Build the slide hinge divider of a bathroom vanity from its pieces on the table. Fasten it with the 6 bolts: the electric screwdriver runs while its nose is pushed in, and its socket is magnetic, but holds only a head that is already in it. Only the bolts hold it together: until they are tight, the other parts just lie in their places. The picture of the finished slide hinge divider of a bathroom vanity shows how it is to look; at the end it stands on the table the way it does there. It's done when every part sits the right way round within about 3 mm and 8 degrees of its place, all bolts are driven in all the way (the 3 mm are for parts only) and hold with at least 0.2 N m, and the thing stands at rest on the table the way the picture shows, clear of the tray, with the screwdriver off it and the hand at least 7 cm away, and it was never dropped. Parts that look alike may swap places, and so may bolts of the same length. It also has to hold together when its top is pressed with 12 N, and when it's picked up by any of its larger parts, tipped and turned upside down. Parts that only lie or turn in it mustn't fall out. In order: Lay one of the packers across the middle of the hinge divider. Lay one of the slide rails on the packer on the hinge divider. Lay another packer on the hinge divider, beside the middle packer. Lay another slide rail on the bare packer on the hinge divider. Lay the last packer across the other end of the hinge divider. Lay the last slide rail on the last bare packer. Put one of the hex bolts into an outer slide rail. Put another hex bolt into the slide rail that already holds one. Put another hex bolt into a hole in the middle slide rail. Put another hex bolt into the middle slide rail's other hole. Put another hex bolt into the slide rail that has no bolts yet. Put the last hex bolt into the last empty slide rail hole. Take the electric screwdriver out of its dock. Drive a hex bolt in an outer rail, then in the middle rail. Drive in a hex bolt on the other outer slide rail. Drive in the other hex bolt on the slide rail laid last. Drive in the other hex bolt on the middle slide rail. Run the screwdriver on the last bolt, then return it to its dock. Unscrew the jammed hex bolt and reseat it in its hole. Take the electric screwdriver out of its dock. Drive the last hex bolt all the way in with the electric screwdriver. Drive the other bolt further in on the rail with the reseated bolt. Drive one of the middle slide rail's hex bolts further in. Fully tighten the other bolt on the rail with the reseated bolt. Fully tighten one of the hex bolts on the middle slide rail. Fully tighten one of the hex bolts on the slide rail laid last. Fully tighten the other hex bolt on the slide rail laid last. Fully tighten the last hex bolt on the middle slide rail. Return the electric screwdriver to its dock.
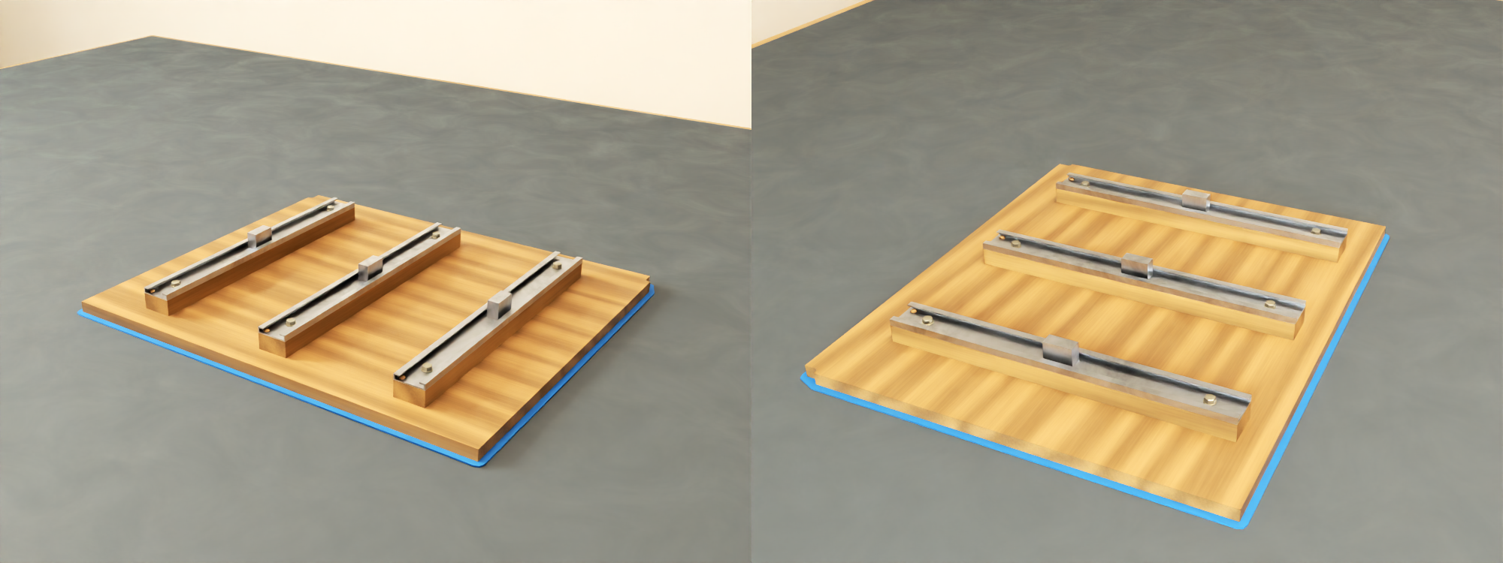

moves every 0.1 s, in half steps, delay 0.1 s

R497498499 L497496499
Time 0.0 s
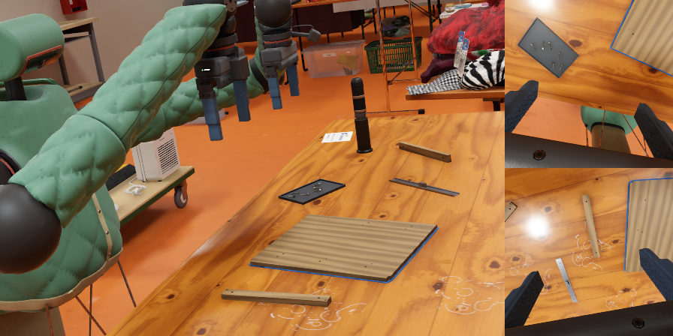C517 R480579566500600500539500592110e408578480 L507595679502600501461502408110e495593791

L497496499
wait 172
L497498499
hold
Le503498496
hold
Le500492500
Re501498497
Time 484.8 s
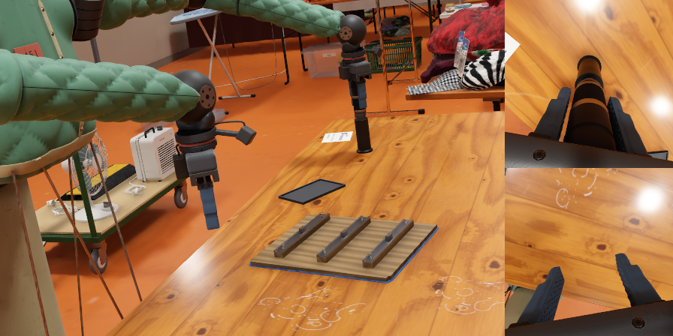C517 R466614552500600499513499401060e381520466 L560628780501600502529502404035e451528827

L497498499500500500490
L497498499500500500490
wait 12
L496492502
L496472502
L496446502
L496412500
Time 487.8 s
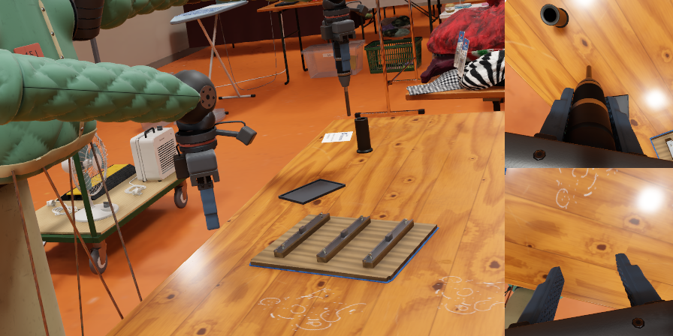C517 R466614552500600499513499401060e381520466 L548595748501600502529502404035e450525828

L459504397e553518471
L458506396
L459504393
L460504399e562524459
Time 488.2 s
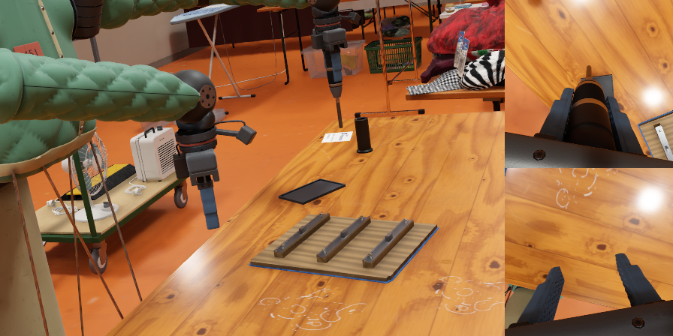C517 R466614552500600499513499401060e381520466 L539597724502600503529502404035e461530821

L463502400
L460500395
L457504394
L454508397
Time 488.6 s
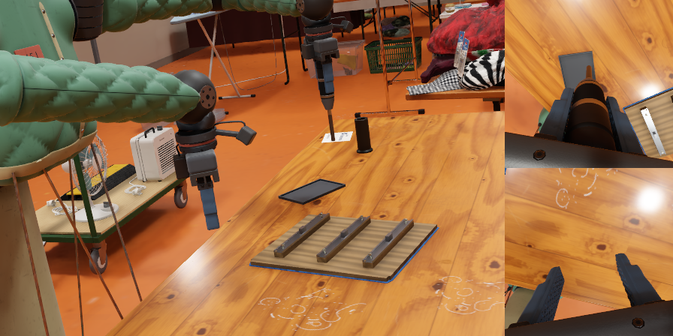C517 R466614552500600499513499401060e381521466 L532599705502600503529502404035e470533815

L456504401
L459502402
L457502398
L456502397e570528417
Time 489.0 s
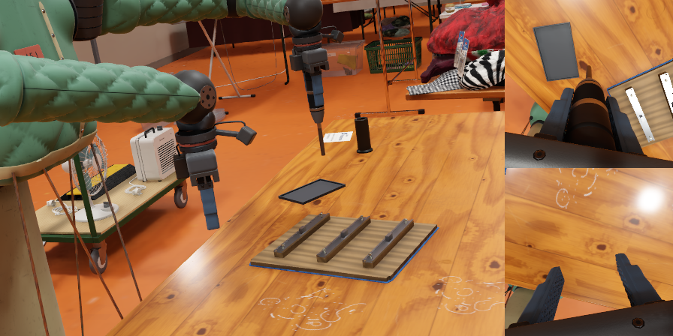C517 R466614552500600499513499401060e381521466 L522601681502600502529502404035e486540799

L460502399
L460502399
L457504398e562530406
L457502403
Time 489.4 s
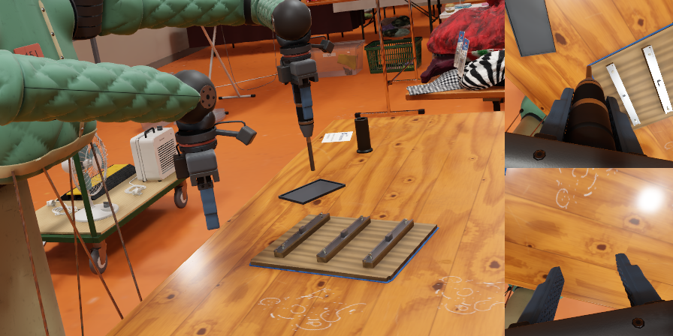C517 R466614552500600499513499401060e381520466 L515603661502600502529502404035e496545787

L457502403
L458504400e552528395
L459504397
L461504401
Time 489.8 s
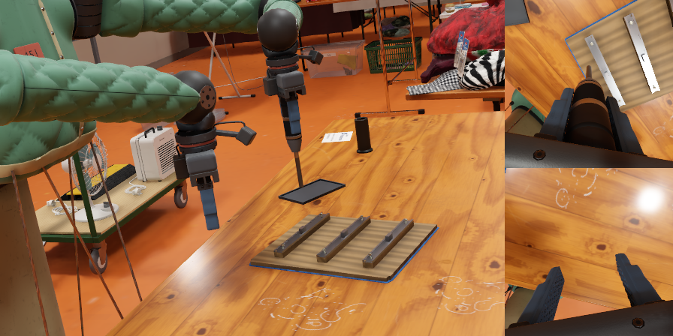C517 R466615552500600499513499401060e381520466 L506604640502600502529502404035e507550767

L461506405e533524393
L460510408
L464518417
L474532444
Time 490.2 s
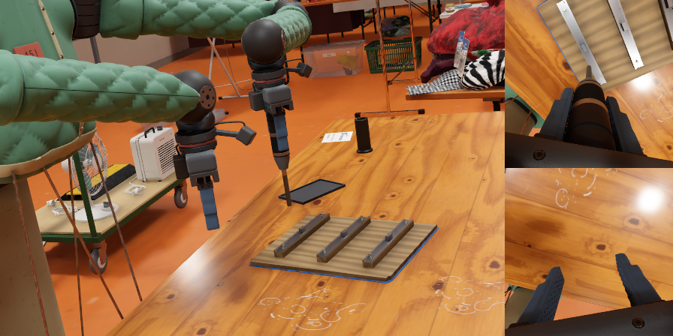C517 R466614551500600499513499401060e381520466 L497607617502600502529502404035e515557740

L487538471
L497532490e501518484
L500522500
L501512502
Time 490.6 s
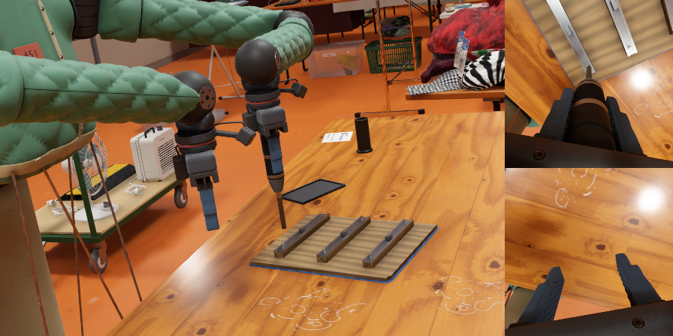C517 R466615551500600499513499401060e381520466 L495615610502600502529502404035e516560735

L499510503
L498508501
L501504502
hold
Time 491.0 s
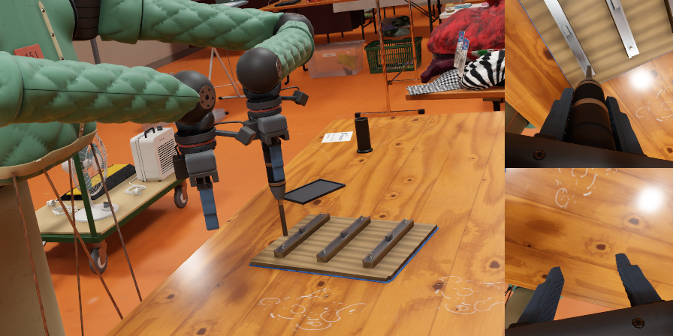C517 R466615551500600499513499401060e381520466 L495618610502600502529501404035e515562735

hold
hold
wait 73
L496496502
L492500502
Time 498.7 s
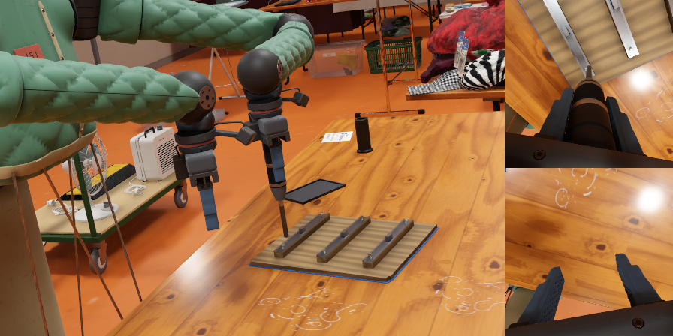C517 R466615551500600499513499401060e381520466 L495619610502600502529501404035e515562735

L490504503
L490504503
L490504503
L492506502
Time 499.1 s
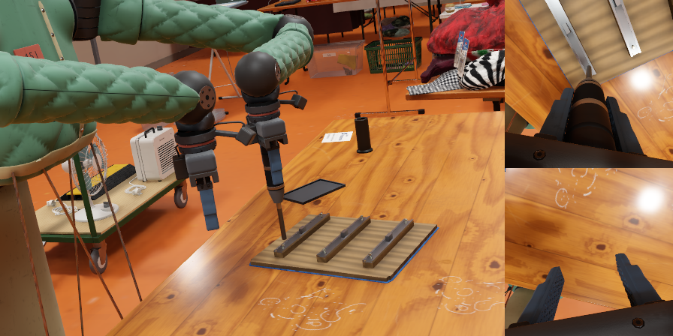C517 R466615551500600499513499401060e381520466 L494620610502600502529501404035e515563735

L493506504
L495504503
L496504502
L498504501
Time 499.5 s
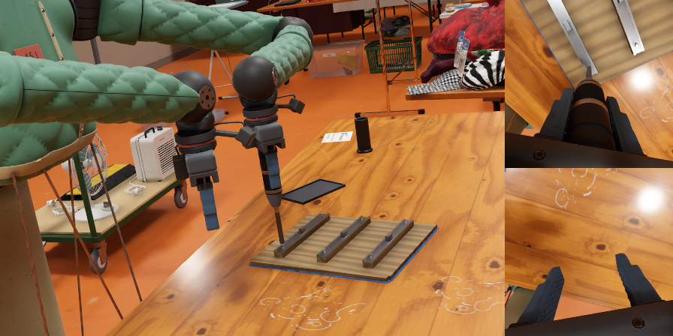C517 R466615551500600499513499401060e381520466 L493622610502600502529501404035e515564735

L499504503
L497504504
L496506502
L496506502
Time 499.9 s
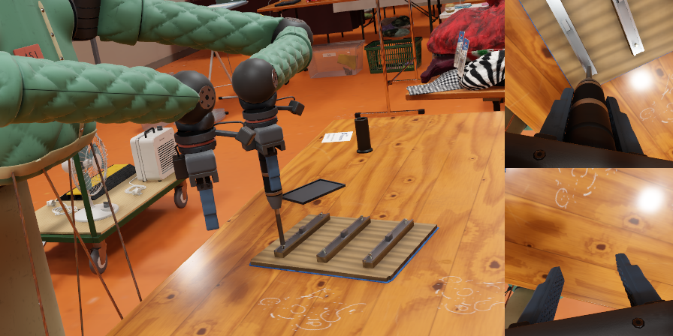C517 R466614551500600499513499401060e381520466 L493623610503600502529501404035e514565735

L496506502
L497506504
L499506503
hold
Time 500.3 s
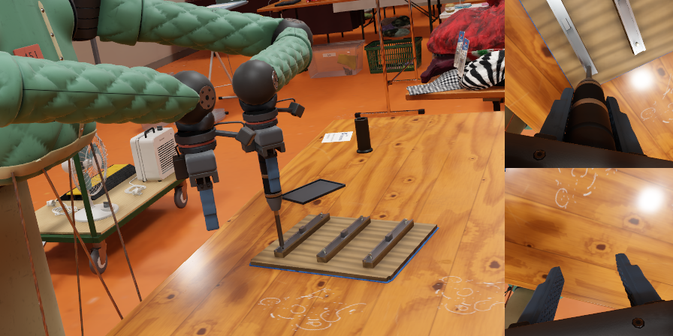C517 R466615551500600499513499401060e381520466 L492624610502600502529501404035e514565734

hold
L499504503
hold
L499504503
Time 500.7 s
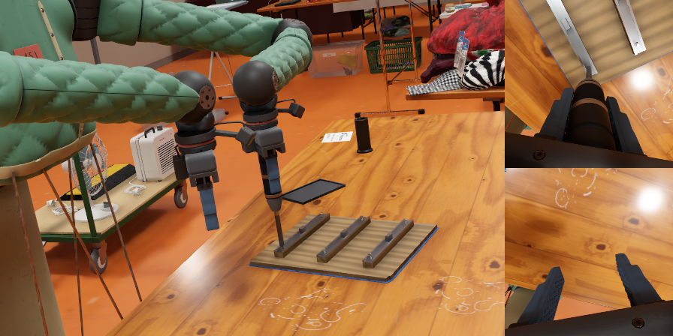C517 R466615551500600499513499401060e381520466 L492624610502600502529502404035e514566734

hold
L499504503
hold
L497506504
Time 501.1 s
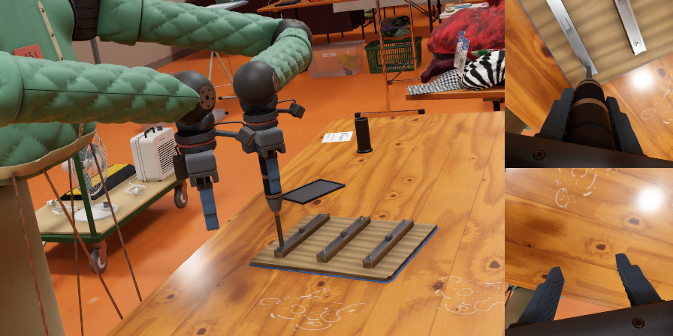C517 R466615551500600499513499401060e381520466 L492624610502600502529502404035e514566734

hold
hold
hold
hold
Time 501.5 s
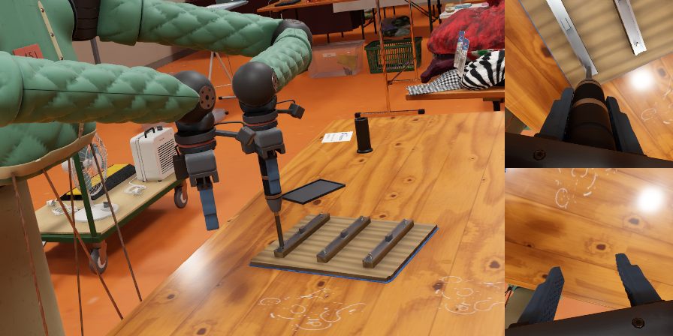C517 R466615551500600499513499401060e381520466 L492624610502600502529501404035e514566734

L497506504
hold
hold
hold
